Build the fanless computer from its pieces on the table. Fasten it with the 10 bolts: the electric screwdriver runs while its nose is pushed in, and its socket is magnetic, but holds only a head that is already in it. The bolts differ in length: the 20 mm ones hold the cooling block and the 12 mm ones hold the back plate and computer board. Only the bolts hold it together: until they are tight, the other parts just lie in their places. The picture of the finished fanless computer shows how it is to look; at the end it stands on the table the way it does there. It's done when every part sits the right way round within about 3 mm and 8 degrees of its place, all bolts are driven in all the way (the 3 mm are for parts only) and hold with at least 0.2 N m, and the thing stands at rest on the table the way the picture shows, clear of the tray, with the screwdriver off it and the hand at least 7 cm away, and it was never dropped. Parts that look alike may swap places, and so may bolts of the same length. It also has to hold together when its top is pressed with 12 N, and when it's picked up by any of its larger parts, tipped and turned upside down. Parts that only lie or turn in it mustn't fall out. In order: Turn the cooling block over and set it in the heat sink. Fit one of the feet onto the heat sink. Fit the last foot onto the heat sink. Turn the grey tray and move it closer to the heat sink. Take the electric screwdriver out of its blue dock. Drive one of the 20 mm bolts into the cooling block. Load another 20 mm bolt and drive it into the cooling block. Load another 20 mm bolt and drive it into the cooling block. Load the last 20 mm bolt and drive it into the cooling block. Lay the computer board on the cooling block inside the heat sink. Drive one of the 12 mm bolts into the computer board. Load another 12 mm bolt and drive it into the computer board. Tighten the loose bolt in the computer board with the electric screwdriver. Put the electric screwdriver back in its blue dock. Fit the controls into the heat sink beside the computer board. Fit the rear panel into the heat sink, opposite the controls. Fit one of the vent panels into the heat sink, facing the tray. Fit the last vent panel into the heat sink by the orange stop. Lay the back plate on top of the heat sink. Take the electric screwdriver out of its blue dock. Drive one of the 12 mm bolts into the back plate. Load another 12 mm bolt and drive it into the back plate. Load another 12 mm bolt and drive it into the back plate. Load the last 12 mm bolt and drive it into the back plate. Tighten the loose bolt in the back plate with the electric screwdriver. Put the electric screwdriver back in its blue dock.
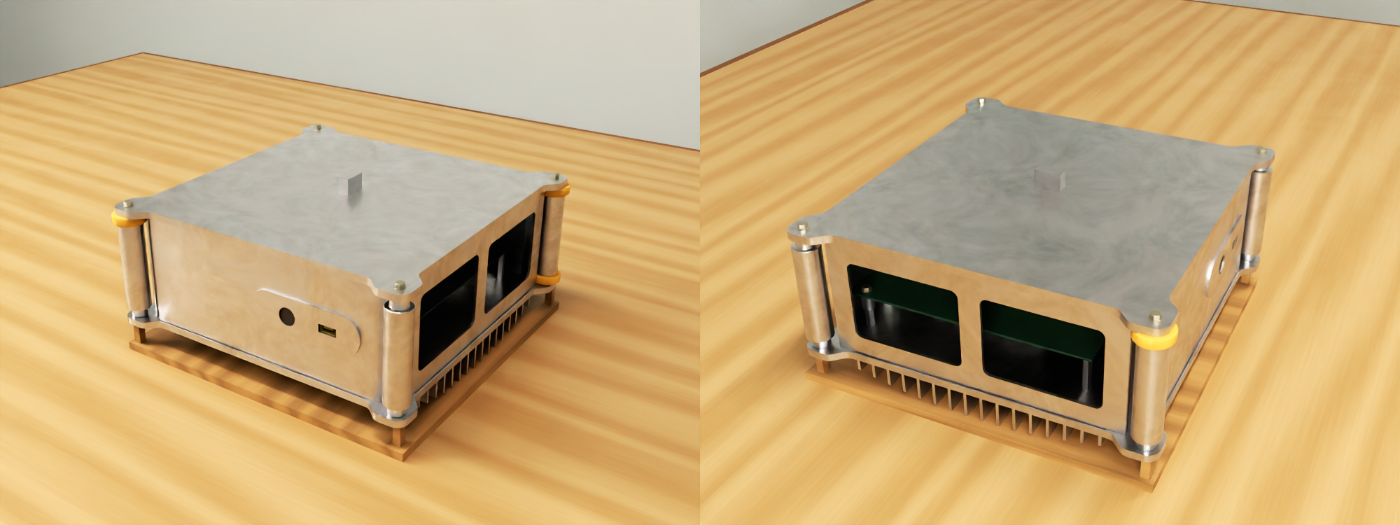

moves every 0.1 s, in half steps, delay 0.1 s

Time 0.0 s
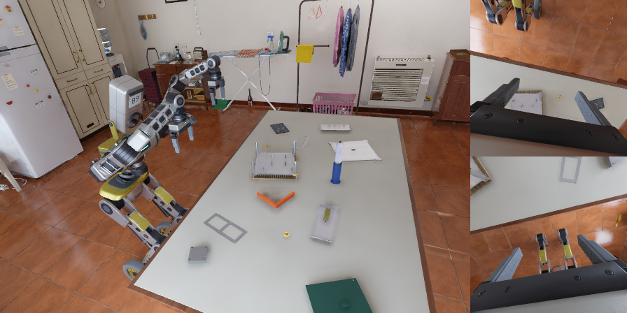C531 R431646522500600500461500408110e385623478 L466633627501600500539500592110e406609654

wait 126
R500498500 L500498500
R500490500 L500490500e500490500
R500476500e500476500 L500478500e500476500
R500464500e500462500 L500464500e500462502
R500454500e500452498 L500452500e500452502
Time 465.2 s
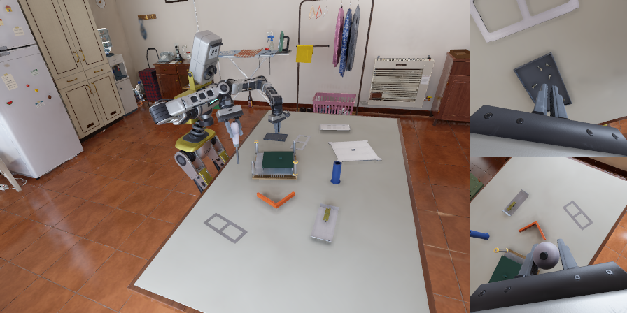C531 R491640524523582449409500458035e414603521 L553707658499600500415500447008e534641727

L500500500500498500500
hold
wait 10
L500502500
L500514502500498500500
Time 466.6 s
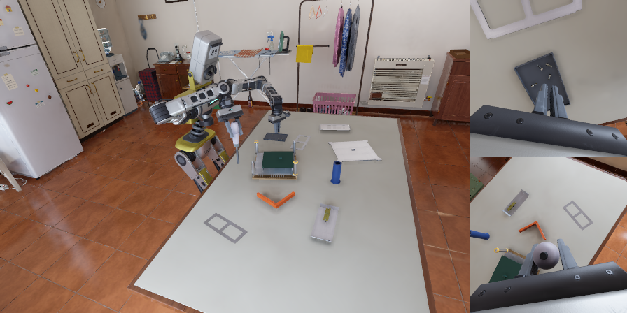C531 R491639524524582449409500458035e414603521 L553706658499600500417500444008e534641727

L500526502
L500536500500498500500
L500542498500498500500
L498536498
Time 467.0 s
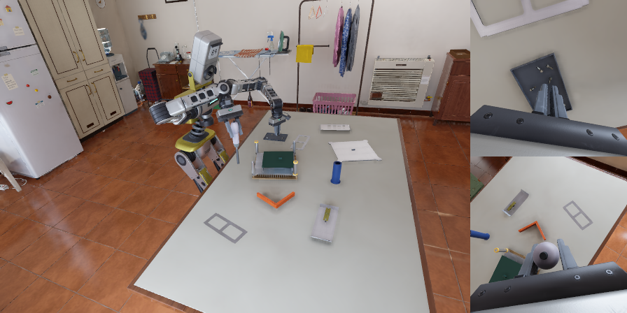C531 R491639524524582449409500458035e414603521 L553713658499600501418500442008e534643726

L500524500
L500514500
L500512500
hold
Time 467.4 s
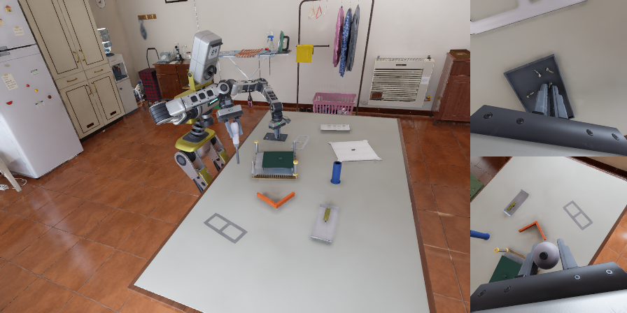C531 R491639524524582449409500458035e414603521 L553718658499600500419500442008e534645725

hold
L500500500500500500497
hold
hold
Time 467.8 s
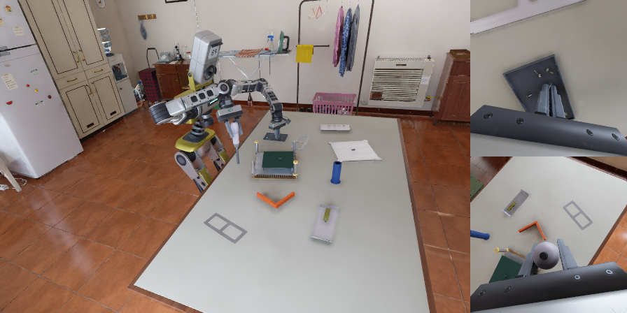C531 R491639524524582449409500458035e414603521 L553718658499600500419500442002e534645725

hold
L500500500500500500497
hold
hold
L500500500500500500506
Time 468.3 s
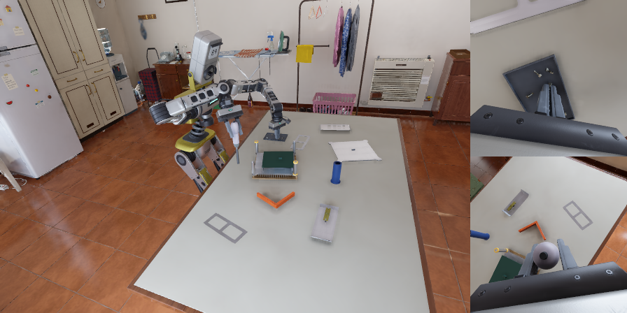C531 R491639524524582449409500458035e414603521 L553718658499600500419500442002e534645725

hold
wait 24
R500498502
R503496516500496500500 L498482498498502500500
R511490533500492500500 L496462496492506503500
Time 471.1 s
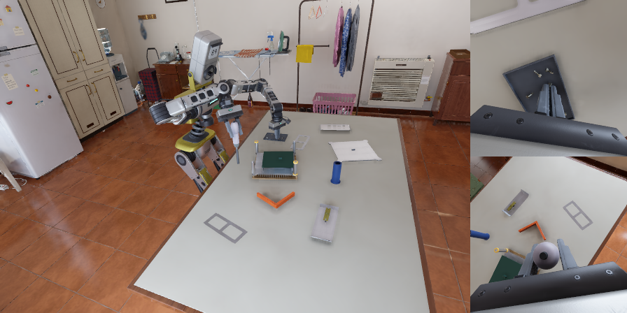C531 R491639524524582449409500458035e414603521 L553718658499600500419500442002e534645725

R520484558500488500500 L482460484477520512500
R526482580500484500500 L465472469458536520500
R529480594500480500500e548458524 L454480462444544521500
R531480600500478500500 L452484460438546520500
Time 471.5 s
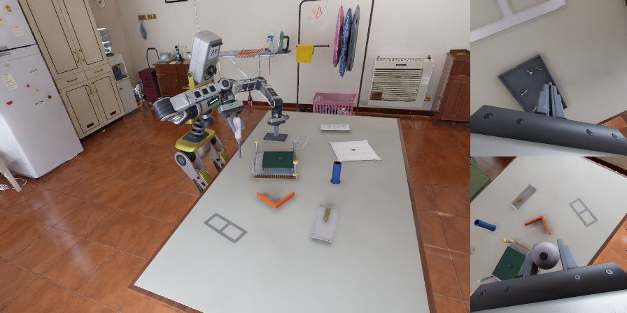C531 R495637536528582451413500451035e420598523 L549711654490598484412484456002e531643730

R531480600500478500500 L454484460435544514500
R529486600502480500500e554462537 L454482462432542508500
R527488600502480500500 L454480462428538505500
R527492600500478500500 L454480464428534503500
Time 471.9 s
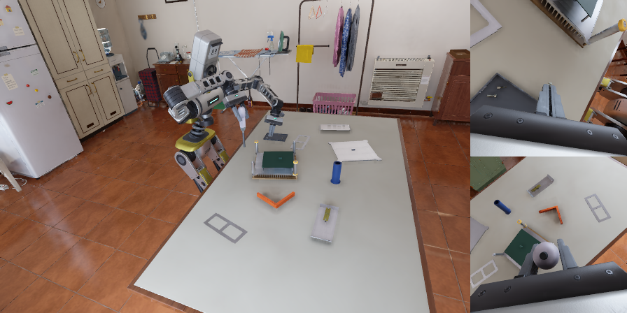C531 R501633557535583456422500438035e432589530 L539707646469580448407464500002e525643736

R529500600500478500500 L459478466426530499500
R531506600500478500500e559476551 L459476466423526495500
R531512600500480500500 L456476464423520493500
R531514600500480500500 L456476460427514491500
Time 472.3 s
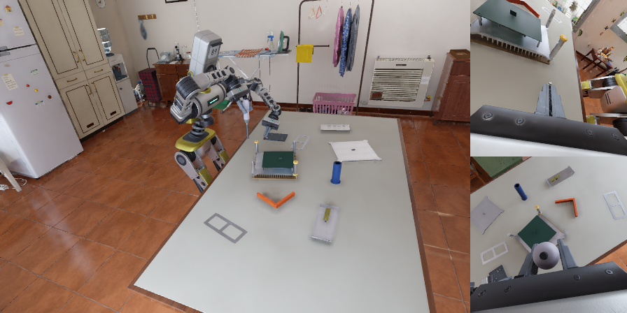C531 R508633579542583462433499426035e445583540 L529702638454543422411475539002e523647737

R529520600502478500500 L458480454443508493500
R529524598502478498500e554496561 L459486448465504495500
R529528600500480498500 L467492453486502497500
R527530600500480498500 L479496466
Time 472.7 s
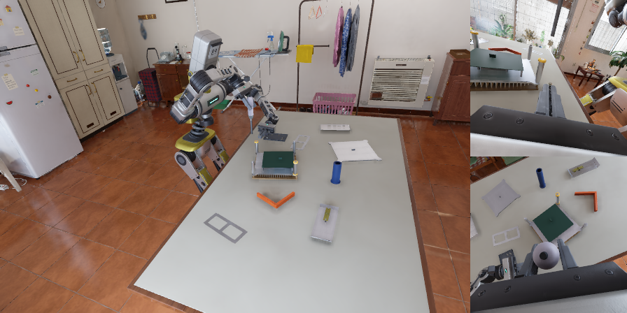C531 R514638601547583469445500416035e458582553 L521698628450511414414499550002e523658733

R522538584500482500500 L490498481
R516546559500486500500 L495500492500500500500
R509546529
R503538510
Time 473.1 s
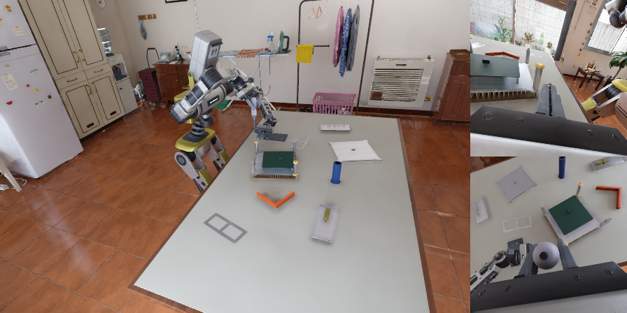C531 R519646619551582475456499410035e468584566 L518697623450510414414500551002e523661731

R500522500
hold
hold
hold
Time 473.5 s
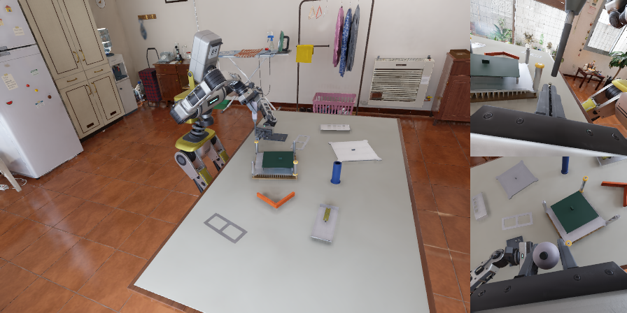C531 R519652620551582475457500410035e471586567 L517698623450509414414500551002e523661731

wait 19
R500500504
R503500508
R507500509
R509500507
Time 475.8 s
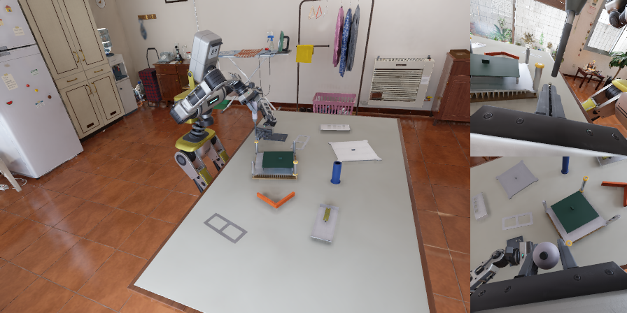C531 R520652621551582475457500410035e471586568 L518698623450509414414500551002e523661731

R507504505
R504510504
R502512502
R500510502
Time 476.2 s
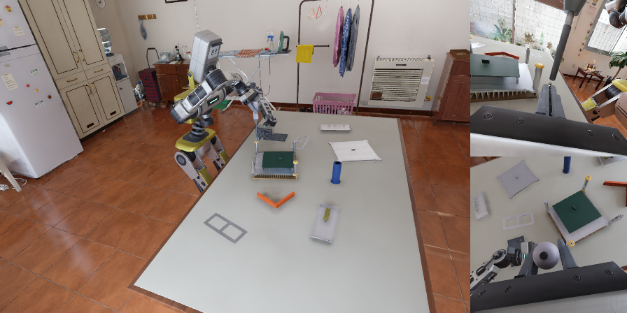C531 R521653622551582475457500410035e472587569 L518698623450509414414500551002e523661731

R498508502
R498508502
R500510500 L500498500
R500512500
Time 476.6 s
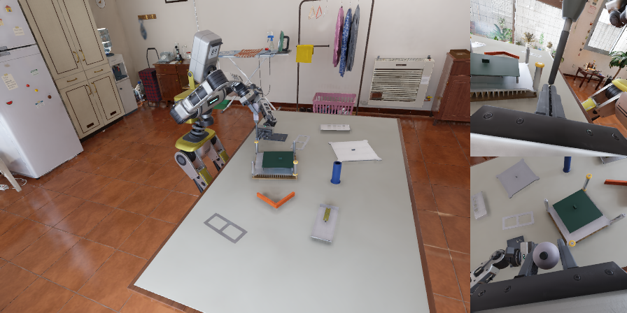C531 R521655622551582475457500410035e473588570 L518698623450510414414499551002e523661731

R500512500
R498512500
R498510500500498500500
hold
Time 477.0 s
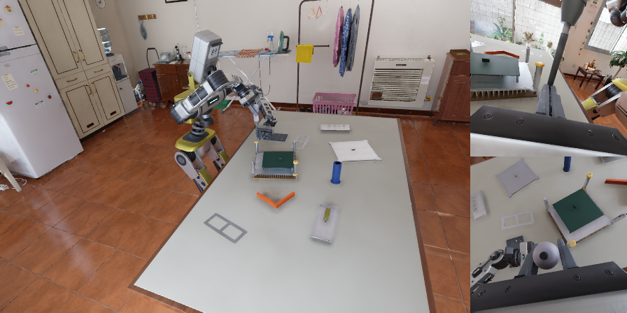C531 R522656622551582475457500410035e474588570 L518698623450510414414500551002e523661731

R500504498
R500502500
R500500500
R500500500 L500496500498500500506
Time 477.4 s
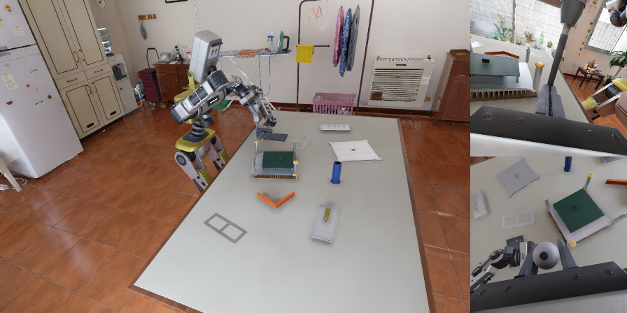C531 R522656622552582475457500410035e473588570 L518698623449510414414500551003e523661731

R500500500
L500498500498500500506
hold
hold
hold
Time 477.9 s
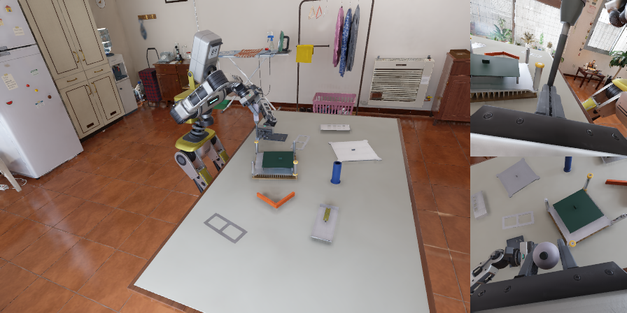C531 R522656622551582475457500410035e473588570 L518698623450510414414500551002e523661731

hold
hold
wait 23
L500498500500500502514
L500498500500500502509
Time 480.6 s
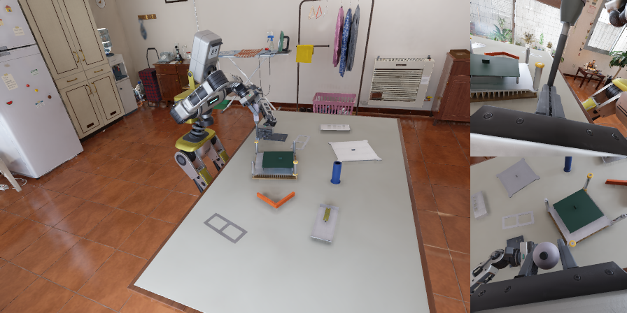C531 R522656622551582475457500410035e473588570 L518698623449510414414500551004e523661731

L500500500500500500500
R500496500
hold
R500492498 L500502504
R500492498 L503502508
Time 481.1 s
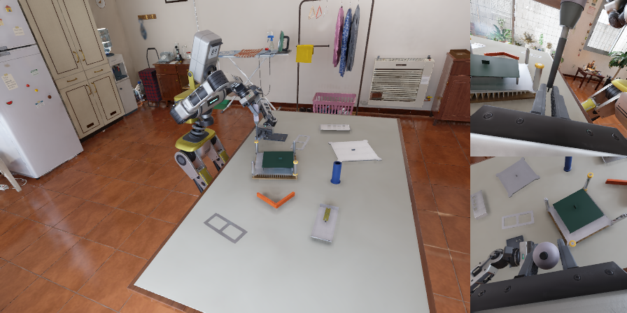C531 R522656622551582475457500410035e473588570 L518697623449509414414500551011e523661731

R500490500 L507502515
R498486498 L512502523
R499466492 L521502536506500497500
R500446478e474478478 L527500550514500497500
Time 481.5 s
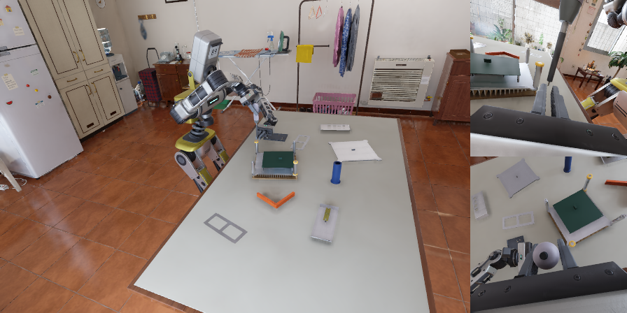C531 R522654622551582475457500410035e473588569 L519698626449509414414500551011e523659733

R502438452500502500500 L527506556537496491500
R501442428 L523516556561494486500
R499464408500504500500 L523520552571492483500
R501486400500506500500 L523522550573490481503
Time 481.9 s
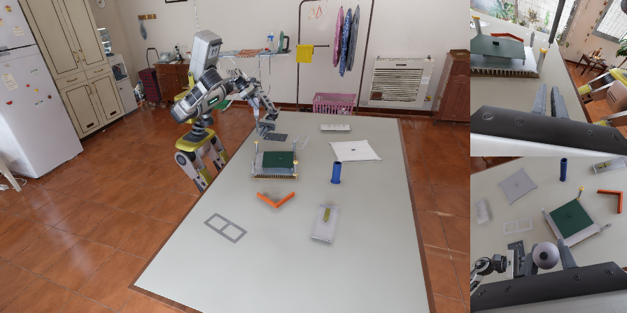C531 R522643612551582475457500410035e466584561 L524699638452535419413492548011e521648739

R502498397500506500500 L525520552572486479500
R502498395500504500500 L527518554572484477497
R502496393500504500500e446518437 L527516556572480475497
R502496395500506500500 L529514558570478471500
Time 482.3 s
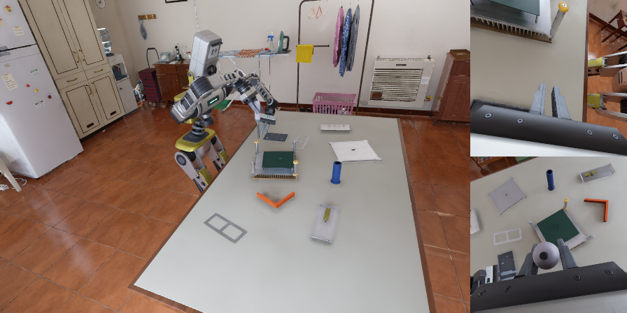C531 R522641590550582474454500411035e456588544 L529704649467578447407483533008e520640742

R502504397500506500500 L527510556565478470500
R502518397498504500500 L525508552560480472500
R503538407498504500500 L520504538544484478500
R501554422 L512502525529490485500e520504478
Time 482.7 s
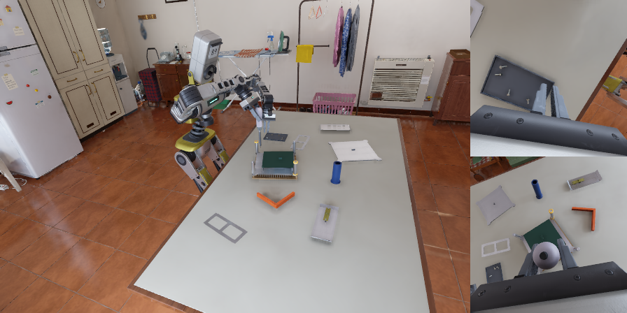C531 R523642567549582472451500413035e445594532 L535706661492599487401493511011e524641738

R501556446500502500500 L505502514515496493503
R499546468
R501526486 L498502500502500500497
L498500500
